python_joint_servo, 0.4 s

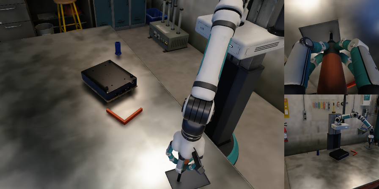R joints -41 63 67 0 49 113, 567 440 136, 1 0 -100, 30 -95 0, 30, tips 0 -24 145, 22 -7 146, 13 18 146, -13 18 146, -22 -7 146. Torso joints 791. Base. Camera 874 729 773, -34 -68 -65, -90 43 2
arm.servo_j([-0.713, 1.108, 1.167, 0.001, 0.862, 1.980])
arm.gripper.move(0.030)
arm.move_thumb(0.000, -0.024, 0.145)
arm.move_index(0.022, -0.007, 0.146)
arm.move_middle(0.013, 0.018, 0.146)
arm.move_ring(-0.013, 0.018, 0.146)
arm.move_little(-0.022, -0.007, 0.146)
torso.move(0.791)
base.move(0.000, 0.000, 0.000)

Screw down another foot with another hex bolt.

arm.servo_j([-0.713, 1.109, 1.167, 0.002, 0.860, 1.979])
arm.gripper.move(0.015)
arm.move_thumb(0.001, -0.002, 0.132)
arm.move_index(-0.004, 0.001, 0.131)
arm.move_middle(-0.007, -0.006, 0.126)
arm.move_ring(0.007, -0.009, 0.123)
arm.move_little(0.008, 0.005, 0.126)
